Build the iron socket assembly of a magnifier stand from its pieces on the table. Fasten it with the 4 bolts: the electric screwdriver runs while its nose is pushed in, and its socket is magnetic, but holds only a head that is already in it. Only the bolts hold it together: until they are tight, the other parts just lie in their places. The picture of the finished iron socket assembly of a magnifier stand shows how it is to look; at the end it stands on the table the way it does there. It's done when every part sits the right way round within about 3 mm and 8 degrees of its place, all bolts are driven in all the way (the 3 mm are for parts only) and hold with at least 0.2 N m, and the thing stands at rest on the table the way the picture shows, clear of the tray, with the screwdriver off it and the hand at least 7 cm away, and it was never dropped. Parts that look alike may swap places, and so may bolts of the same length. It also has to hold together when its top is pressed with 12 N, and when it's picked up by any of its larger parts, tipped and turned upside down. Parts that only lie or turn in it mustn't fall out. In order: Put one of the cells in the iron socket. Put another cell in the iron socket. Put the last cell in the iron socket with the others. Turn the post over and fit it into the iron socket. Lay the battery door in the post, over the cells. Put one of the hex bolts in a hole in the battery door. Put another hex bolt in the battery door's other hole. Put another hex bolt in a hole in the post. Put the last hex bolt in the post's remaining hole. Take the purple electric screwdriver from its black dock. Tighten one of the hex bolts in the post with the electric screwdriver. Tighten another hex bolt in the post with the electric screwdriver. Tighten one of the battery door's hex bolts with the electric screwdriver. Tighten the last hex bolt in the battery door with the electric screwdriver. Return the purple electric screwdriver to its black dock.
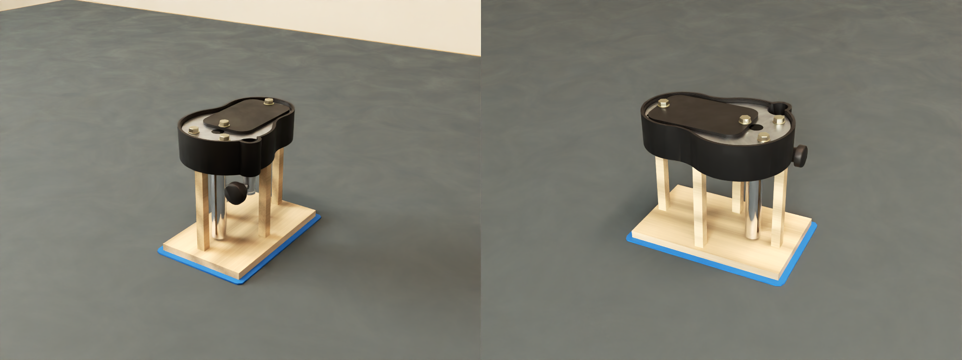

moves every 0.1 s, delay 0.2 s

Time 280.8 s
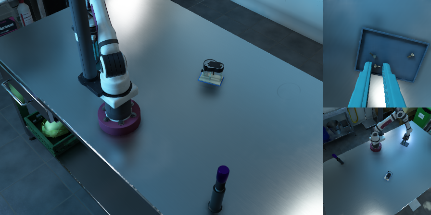C547 R426776587500600499522501597018

R500505500
R500500500
hold
hold
hold
hold
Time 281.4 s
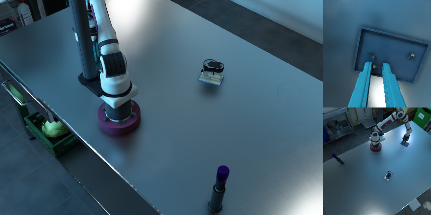C547 R427777587500600499522501597018

hold
hold
hold
R501501500
R501502500
R500504500
R500500500
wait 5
R500500500500500500496
hold
hold
R500500499500500500496
hold
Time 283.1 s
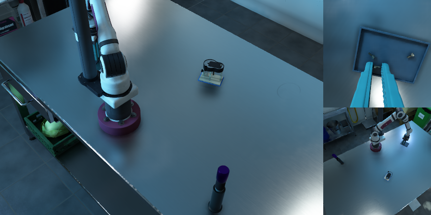C547 R427777587500600499522501597014

R500500500500500500497
hold
hold
R500500500500500500497
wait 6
R501497503
R502493506
R501494511
R499498514
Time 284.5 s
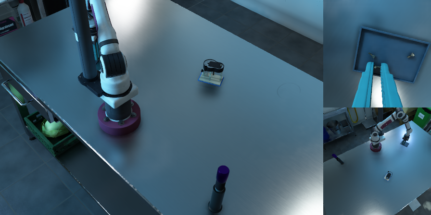C547 R427777587500600499522501597012

R499503512
R500507507501500500504
R500506503
hold
hold
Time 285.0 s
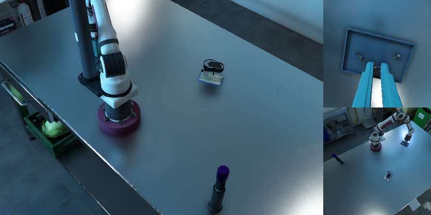C547 R427776592500600499522501597012

R500500500
R500498500
R500494500
R500492500
R500491500500500500512
R500493500
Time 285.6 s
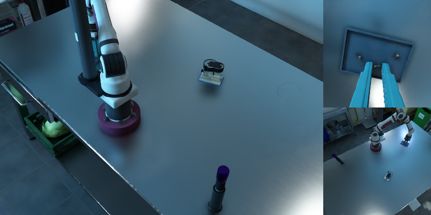C547 R427775593500600500522500597016

R499496501
hold
hold
hold
hold
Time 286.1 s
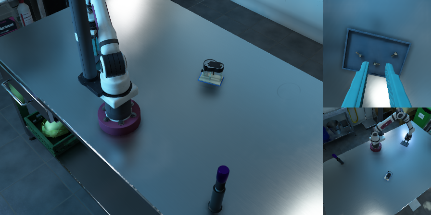C547 R427773593500600500522500597028

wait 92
R500500500500498500483
R500498500500492500500
R500497499500485500500
R500497499500478500500
R500497499500473500500
R500496499500471500500
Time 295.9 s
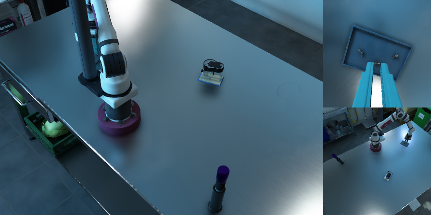C547 R427772593500600500507500600011

R500496499500471500500
R499496499500472500500
R499496498500471500500
R500496498500471500500
R500497497500471500500
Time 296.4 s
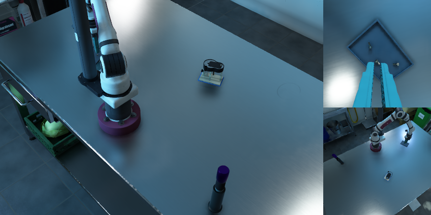C547 R426770592500600500456500590011

R500497498500471500500
R499498498500472500500
R499501499500474500500
R500505500500478500500
R500511501500487500500
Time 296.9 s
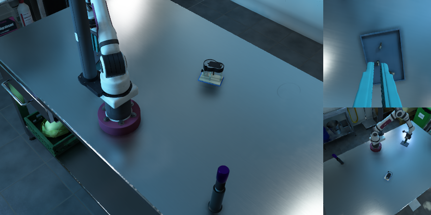C547 R426769591500600500417500555011

R500515501500495500500
R500512501
hold
hold
hold
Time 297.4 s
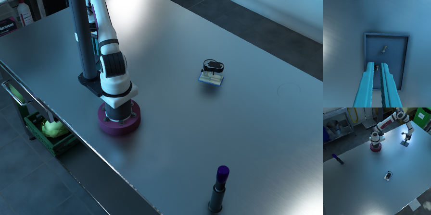C547 R426774592500600500409500540011

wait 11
R499502499
R498504498
R498505498
R499504499
R500504499
R500505500
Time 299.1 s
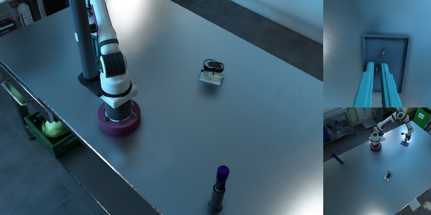C547 R426775591500600500409500541011

R500505500
R500504500
R500500500
hold
hold
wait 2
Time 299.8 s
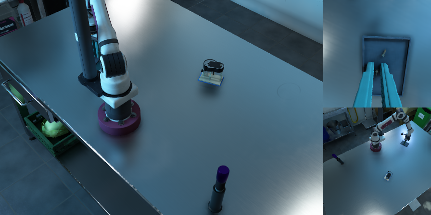C547 R425777591500600500409500541011

hold
hold
R500500500500500500489
hold
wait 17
R501495500
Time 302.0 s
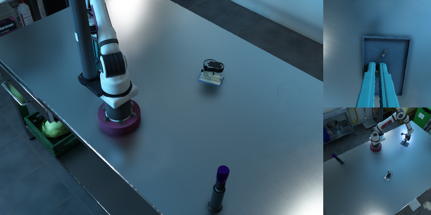C547 R425777591500600500409500541006

R503483499499499499500
R511475496498496497500
R527476490496491492500
R542482486494486489500
R551488486491484487500
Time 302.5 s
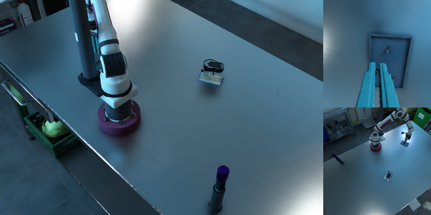C547 R429769590503600499407503537006

R554492487490483486500
R555493488489482486500
R554493487489482486500
R553493485488483487500
R553492483487484487500
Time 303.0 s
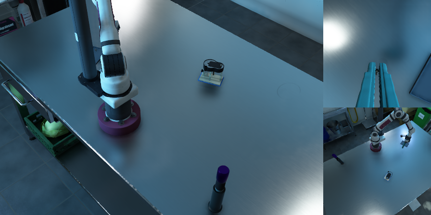C547 R453764584523597489403524509006

R553490484486484488500
R554489486485484488500
R555490486484484488500
R555491486484485489500
R553491485484486489500
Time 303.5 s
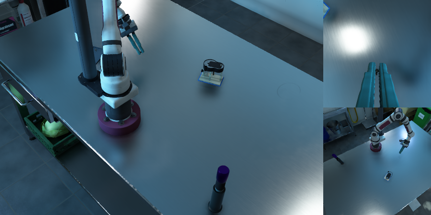C547 R483759575549584477414542470006

R552491485483486489500
R552491486481486490500
R552490487481487491500
R552489486481488491500
R551489485480489491500
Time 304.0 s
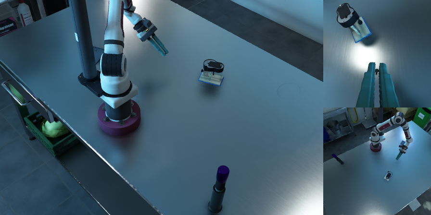C547 R511754568568566469433540437006

R550490485479490491500
R550490486479490491500
R550490486479491492500
R549491487479492492500
R547494489480493492500
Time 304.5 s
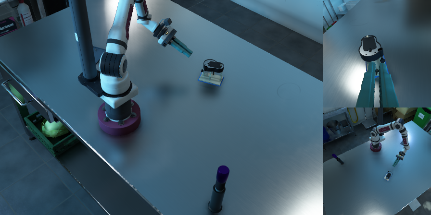C547 R538749561582543463451521416006

R539500491483495494500
R524508494489497496500
R511512497
R504509498
R501503499
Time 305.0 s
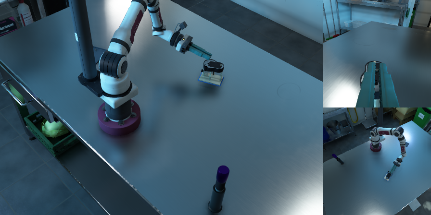C547 R557748556588525460459501409006

hold
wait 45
R500502500
R500505500
R500506500
R500504500
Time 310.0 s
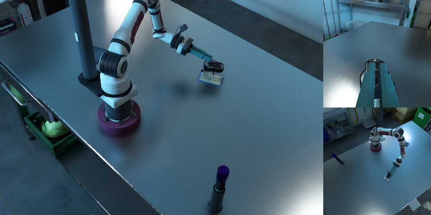C547 R558751556589524461459501409006

hold
hold
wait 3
R500502500
R500503500
hold
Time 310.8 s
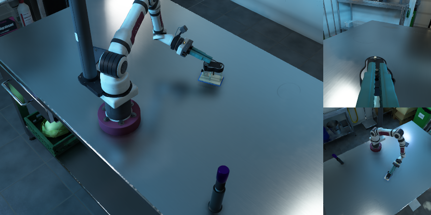C547 R558753556589524461459501409006

hold
hold
hold
hold
R500501500
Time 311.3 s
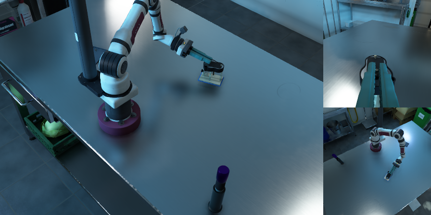C547 R558753556589524461459501409006

R500502500
R500502500
hold
R500501500
hold
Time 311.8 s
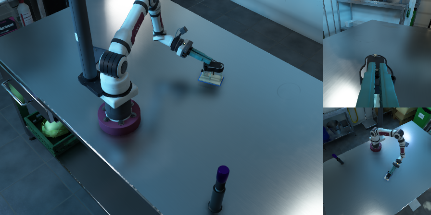C547 R558754556589524461459501409006

hold
hold
R500500500500500500514
R500500500500500500505
hold
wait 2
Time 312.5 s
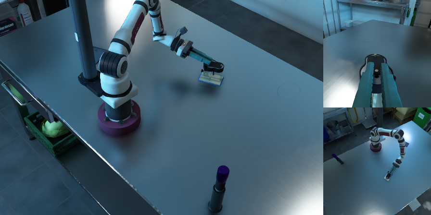C547 R558754556589524461459501409018

hold
hold
hold
hold
hold
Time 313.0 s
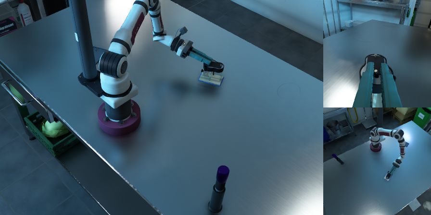C547 R558754556589524461459501409011

hold
hold
hold
hold
hold
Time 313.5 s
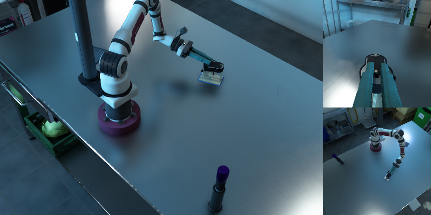C547 R558754556589524461459501409011

hold
hold
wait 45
R498497501
R494487502499499502500
R485483504498499506500
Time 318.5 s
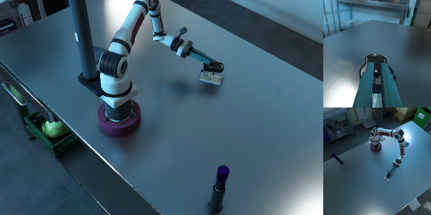C547 R558754556589524461459501409011

R469491508496498512500
R455501511495496517500
R449507511495495519500
R449510511495495520500
R450509512494494520500
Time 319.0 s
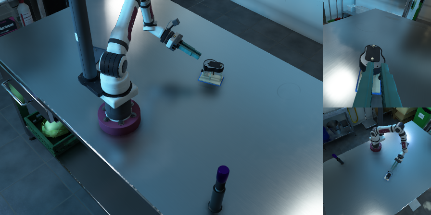C547 R545750559586535463464490407011

R450507512495493520500
R448507511496493520500
R446509512496492520500
R445509514496491519500
R444509515497491519500
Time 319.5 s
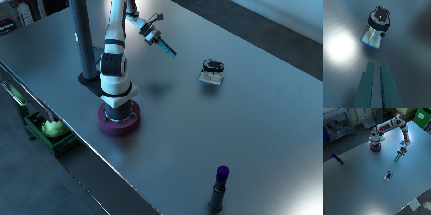C547 R515754565572562469485471406011

R444510514497491519500
R445510513498490519500
R446510513499489519500
R447510513499488519500
R447508514500488518500
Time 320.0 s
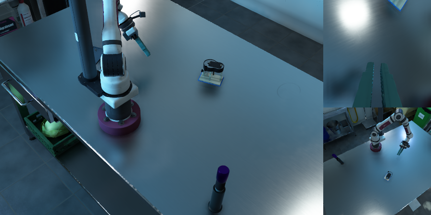C547 R489758572557579476510465407011

R446507515501488518500
R446508514501487518500
R446508514502487518500
R446507513503487517500
R446506513503487517500
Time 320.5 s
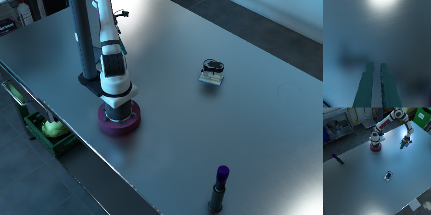C547 R461763578535593486540472413011

R445508513504486517500
R446510513504486516500
R451511512505487514500
R461513510504490512500
R477516507503494508500
